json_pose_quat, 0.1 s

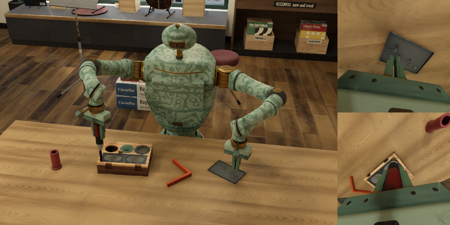R 646 -275 199, 1 -1 -100, -39 -92 0, 32. L 564 321 42, 0 0 -100, -34 -94 0, 5. Base. Camera 1923 235 1089, -85 -14 -50, -16 99 1
{"right": {"position": [0.646, -0.275, 0.199], "rotation": [0.003, 0.980, -0.196, 0.008], "gripper": 0.032}, "left": {"position": [0.564, 0.321, 0.042], "rotation": [0.001, -0.985, 0.170, 0.000], "gripper": 0.005}, "base": [0.000, 0.000, 0.000]}

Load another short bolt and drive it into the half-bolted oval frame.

{"right": {"position": [0.645, -0.275, 0.208], "rotation": [0.003, 0.981, -0.196, 0.003], "gripper": 0.021}, "left": {"position": [0.562, 0.330, 0.046], "rotation": [0.001, -0.996, 0.088, 0.001], "gripper": 0.007}}
